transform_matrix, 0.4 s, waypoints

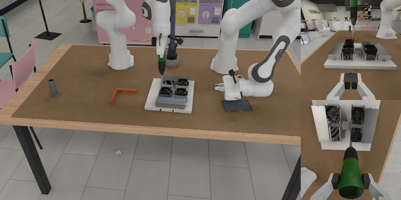R 432 -25 290, 0 1 -100, 100 0 0, 37. L 450 279 104, -1 -100 -1, -100 1 0, 2. Camera 1746 107 939, -80 -12 -59, -13 99 -3
right matrix: 0.004 1.000 0.002 0.432 1.000 -0.004 0.015 -0.025 0.015 0.002 -1.000 0.290; gripper: 0.037
left matrix: -0.003 -1.000 -0.006 0.450 -0.011 0.006 -1.000 0.279 1.000 -0.003 -0.011 0.104; gripper: 0.002

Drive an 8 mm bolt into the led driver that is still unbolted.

right matrix: 0.004 1.000 -0.006 0.432 1.000 -0.004 0.018 -0.025 0.018 -0.007 -1.000 0.291; gripper: 0.000
left matrix: -0.013 -1.000 -0.005 0.450 -0.021 0.005 -1.000 0.279 1.000 -0.013 -0.021 0.104; gripper: 0.004
